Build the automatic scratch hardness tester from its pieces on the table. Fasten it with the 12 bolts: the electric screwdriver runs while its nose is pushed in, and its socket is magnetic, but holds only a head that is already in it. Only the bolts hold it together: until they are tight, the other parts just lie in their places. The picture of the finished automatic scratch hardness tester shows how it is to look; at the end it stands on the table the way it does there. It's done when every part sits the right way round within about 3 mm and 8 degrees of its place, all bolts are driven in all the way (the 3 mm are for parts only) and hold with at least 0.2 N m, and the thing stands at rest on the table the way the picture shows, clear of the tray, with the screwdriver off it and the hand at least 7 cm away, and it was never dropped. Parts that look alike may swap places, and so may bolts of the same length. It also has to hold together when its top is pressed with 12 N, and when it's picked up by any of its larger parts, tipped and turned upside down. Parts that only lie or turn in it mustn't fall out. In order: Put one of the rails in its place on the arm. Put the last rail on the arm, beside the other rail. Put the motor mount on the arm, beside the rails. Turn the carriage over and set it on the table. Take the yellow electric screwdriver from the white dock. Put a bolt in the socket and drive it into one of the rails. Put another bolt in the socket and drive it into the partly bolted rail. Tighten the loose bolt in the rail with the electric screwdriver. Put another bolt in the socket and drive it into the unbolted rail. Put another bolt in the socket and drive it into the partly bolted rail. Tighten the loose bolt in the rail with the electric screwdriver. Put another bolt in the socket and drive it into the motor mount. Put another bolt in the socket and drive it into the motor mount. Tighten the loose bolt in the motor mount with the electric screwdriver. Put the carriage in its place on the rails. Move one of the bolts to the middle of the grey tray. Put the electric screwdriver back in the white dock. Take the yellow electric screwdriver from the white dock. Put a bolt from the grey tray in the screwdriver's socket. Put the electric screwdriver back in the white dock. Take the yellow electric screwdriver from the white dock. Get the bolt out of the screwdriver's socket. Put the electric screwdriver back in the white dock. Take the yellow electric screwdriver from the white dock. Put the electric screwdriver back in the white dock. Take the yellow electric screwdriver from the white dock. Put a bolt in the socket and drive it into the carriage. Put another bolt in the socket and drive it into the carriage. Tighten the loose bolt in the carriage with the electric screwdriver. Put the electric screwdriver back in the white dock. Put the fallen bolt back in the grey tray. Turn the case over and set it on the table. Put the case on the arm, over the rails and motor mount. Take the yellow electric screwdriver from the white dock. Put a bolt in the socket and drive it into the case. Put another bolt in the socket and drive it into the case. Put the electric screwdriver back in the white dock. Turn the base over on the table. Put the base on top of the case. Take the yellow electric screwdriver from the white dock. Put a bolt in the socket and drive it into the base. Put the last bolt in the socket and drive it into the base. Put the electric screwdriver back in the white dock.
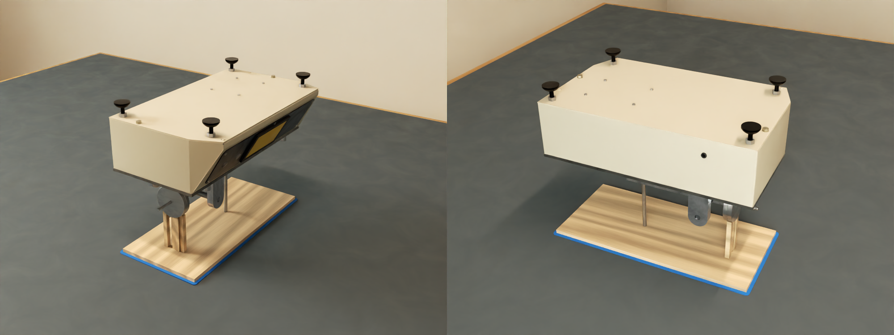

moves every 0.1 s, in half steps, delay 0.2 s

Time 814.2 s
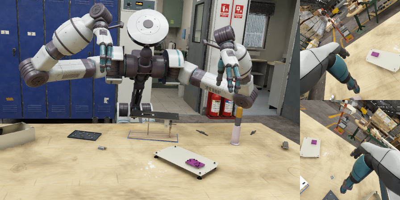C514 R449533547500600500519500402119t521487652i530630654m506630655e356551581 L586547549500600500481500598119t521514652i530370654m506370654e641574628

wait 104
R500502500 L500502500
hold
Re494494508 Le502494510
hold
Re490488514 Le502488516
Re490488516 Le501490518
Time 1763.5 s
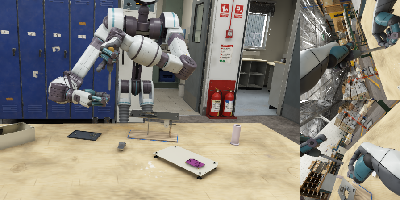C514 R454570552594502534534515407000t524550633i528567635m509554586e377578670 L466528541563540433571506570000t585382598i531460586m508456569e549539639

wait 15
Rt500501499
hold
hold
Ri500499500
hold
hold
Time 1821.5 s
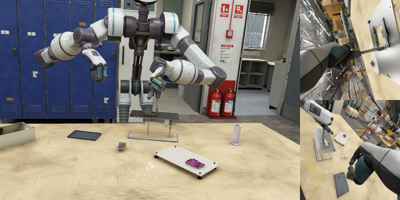C514 R435559585500600500566500425000t524546634i527571636m509554593e336542675 L524564577563540433571507570000t585382598i531460585m507456569e608558684

hold
hold
hold
hold
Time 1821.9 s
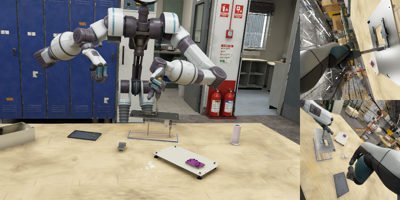C514 R435559585500600500566500425000t524546634i527571636m509554593e336542675 L524564577563540433571507570000t585382598i531460585m507456569e608558684

L502508500
hold
hold
L500506498
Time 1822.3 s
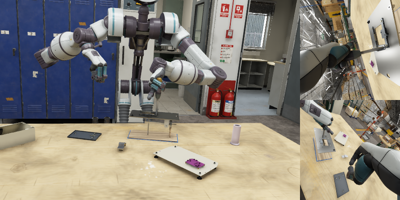C514 R435559585500600500566500425000t524546634i527571636m509554593e336542675 L524564577563540433571507570000t585382598i531460585m507456569e608558684

hold
hold
hold
hold
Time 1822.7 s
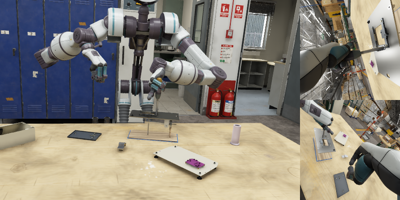C514 R435559585500600500566500425000t524546634i527571636m509554593e336542675 L524565577563540433571507570000t585382598i531460585m507456569e608558684

hold
hold
hold
L500502500
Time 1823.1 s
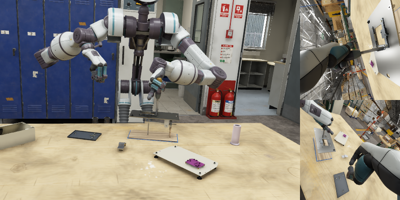C514 R435559585500600500566500425000t524546634i527571636m509554593e336542675 L524565577563540433571507570000t585382598i531460585m507456569e608558684

L500498498500500498500
L500496498500500500500
L500496500
hold
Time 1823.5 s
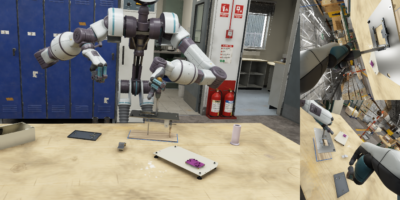C514 R435559585500600500566500425000t524546634i527571636m509554593e336542675 L524564577563540433571506570000t585382598i531460585m507456569e608558684

L500498500
L500498500500500500500
hold
hold
hold
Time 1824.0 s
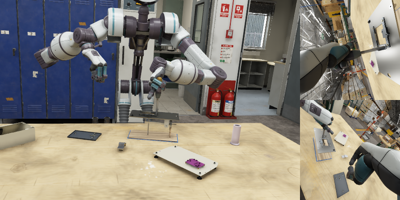C514 R435559585500600500566500425000t524546634i527571636m509554593e336542675 L524564577563540433571506570000t585382598i531460585m508456569e608558684

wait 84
L500496500
L500494500
L498490498
L499486494
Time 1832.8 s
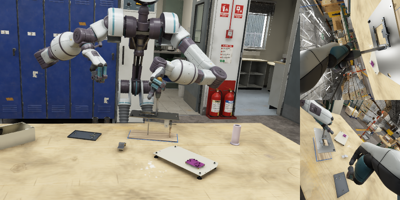C514 R435559585500600500566500425000t524546634i527571636m509554593e336542675 L524564577563540433571506570000t585382598i531460586m508456569e608558684

L498488487
L500490482
L498492479502500502500
L497496483
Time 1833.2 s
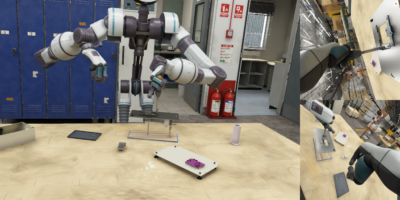C514 R435559585500600500566500425000t524546634i527571636m509554593e336542675 L524561575563540433571506570000t585382598i531460586m508456569e607557683

L500498492
L500498498
hold
hold
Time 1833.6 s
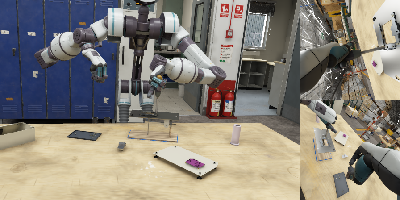C514 R435559585500600500566500425000t524546634i527571636m509554593e336542675 L524561572563540433571507570000t585382598i531460586m508456569e606556681

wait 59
L500502500
L500504500
L500508502
L500508502
L500506502
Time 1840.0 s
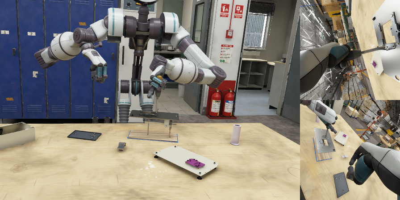C514 R435559585500600500566500425000t524546634i527571636m509554593e336542675 L524561572563540433571507570000t585382598i531460586m508456569e606557681

L500504500500500498500
L500504500e503496496
L500506502
L500510500500500500500
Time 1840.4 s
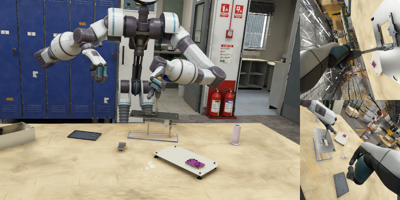C514 R435559585500600500566500425000t524546634i527571636m509554593e336542675 L524563572563540433571506570000t585382598i531460586m508456569e606557681

R500500500 L500512500498500498500
L500512502
hold
hold
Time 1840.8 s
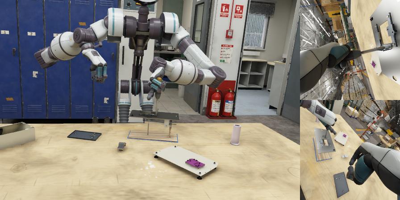C514 R435559585500600500566500425000t524546634i527571636m509554593e336542675 L523563572563539433571506570000t585382598i531460585m507456569e606557681

L503506496
L502506498
L502506502
L500506502
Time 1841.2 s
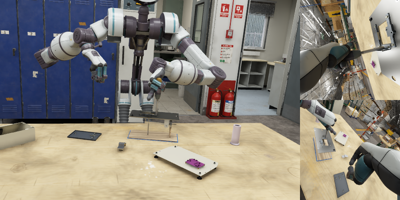C514 R435559585500600500566500425000t524546634i527571636m509554593e336542675 L524564572563539433571506570000t585382598i531460585m507456569e606557681

L498506498
L500506498
L504506501
L502506500
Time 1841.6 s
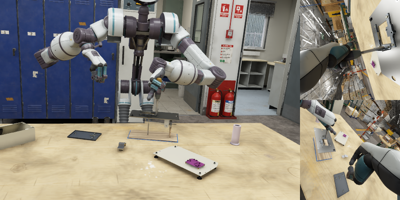C514 R435559585500600500566500425000t524546634i527571636m509554593e336542675 L523564572563539433571506570000t585382598i531460586m507456569e606558681

L498506500
hold
L502506498
L502506498
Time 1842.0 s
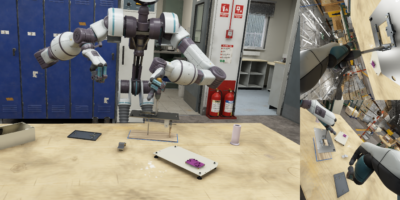C514 R435559585500600500566500425000t524546634i527571636m509554593e336542675 L523564572563539433571506570000t585382598i531460586m507456569e606558682

hold
L498506500
hold
hold
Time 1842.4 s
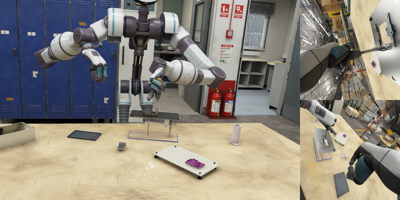C514 R435559585500600500566500425000t524546634i527571636m509554593e336542675 L524564572563539433571506570000t585382598i531460586m507456569e606558682

hold
hold
hold
L500508500
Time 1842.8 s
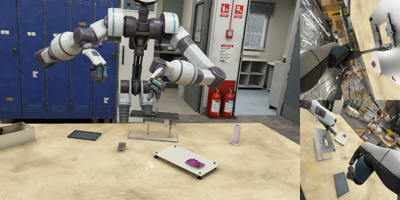C514 R435559585500600500566500425000t524546634i527571636m509554593e336542675 L523564572563539433571506570000t585382598i531460586m507456569e606558681

hold
hold
L500506500
hold
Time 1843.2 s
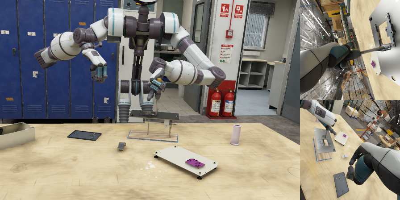C514 R435559585500600500566500425000t524546634i527571636m509554593e336542675 L523564572563539433570506571000t585382598i531460585m508456568e606558681

hold
hold
hold
hold
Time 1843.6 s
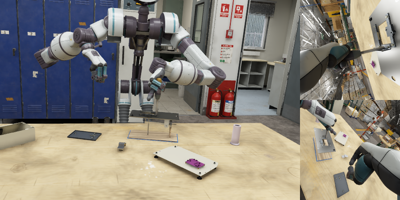C514 R435559585500600500566500425000t524546634i527571636m509554593e336542675 L523564572563539433571506570000t585382598i531460585m508456569e606558682

hold
hold
hold
hold
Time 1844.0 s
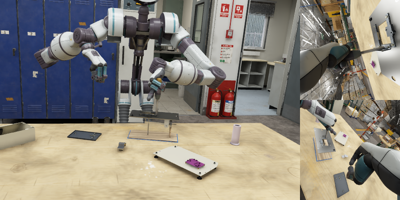C514 R435559585500600500566500425000t524546634i527571636m509554593e336542675 L523564572563539433571506570000t585382598i531460585m508456569e606558682

hold
hold
hold
hold
